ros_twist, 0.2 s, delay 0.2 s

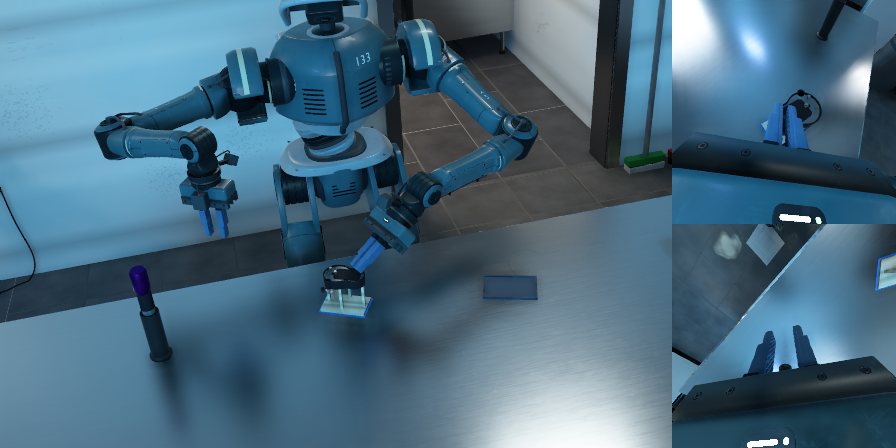R 372 -337 172, 0 0 -100, 52 85 0, 26. L 512 -56 111, 28 -78 -56, -94 -34 1, 6. Base. Camera 1921 -257 1130, -84 10 -54, 18 98 -10

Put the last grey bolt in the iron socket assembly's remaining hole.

right_twist: {linear: {x: 0.000, y: 0.000, z: 0.000}, angular: {x: 0.00, y: 0.00, z: 0.00}}
right_gripper: {position: 0.026}
left_twist: {linear: {x: -0.005, y: -0.002, z: -0.015}, angular: {x: 0.00, y: 0.00, z: 0.00}}
left_gripper: {position: 0.000}
cmd_vel: {linear: {x: 0.000, y: 0.000}, angular: {z: 0.00}}
